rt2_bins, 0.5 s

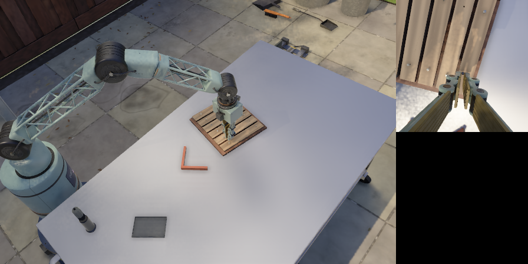R 981 -216 76, 1 1 -100, 38 -92 0, 6. Base. Camera 623 -1182 1404, 13 61 -78, 94 -33 -10

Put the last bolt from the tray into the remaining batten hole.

0 200 169 124 142 92 127 255 128 128 128
